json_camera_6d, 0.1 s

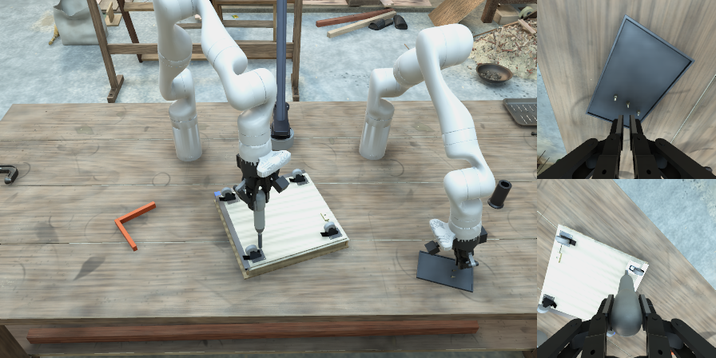R -24 48 1120, 3 74 67, -72 48 -50, 34. L 521 221 1219, 24 68 69, -16 -68 72, 8. Camera 1812, 0 -73 -69
{"right": {"position": [-0.024, 0.048, 1.120], "rotation": [0.691, 0.463, -0.555, -0.722, 0.480, -0.499], "gripper": 0.034}, "left": {"position": [0.521, 0.221, 1.219], "rotation": [-0.957, 0.284, 0.057, -0.158, -0.676, 0.720], "gripper": 0.008}}

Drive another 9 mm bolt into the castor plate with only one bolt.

{"right": {"position": [-0.025, 0.051, 1.120], "rotation": [0.692, 0.467, -0.551, -0.722, 0.475, -0.503], "gripper": 0.025}, "left": {"position": [0.521, 0.227, 1.225], "rotation": [-0.957, 0.284, 0.058, -0.157, -0.677, 0.719], "gripper": 0.009}}
